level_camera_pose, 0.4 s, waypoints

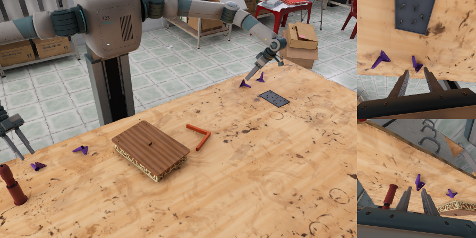R -637 852 850, 55 72 -42, 61 0 79, 34. L 422 844 1492, -38 88 27, -59 -1 -81, 50. Base. Camera 1684, 0 62 79, 100 0 0
R341713463555572458561500579034 L606711623462588527441499419050 B500500500

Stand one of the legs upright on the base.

R341726463554572457563500578034
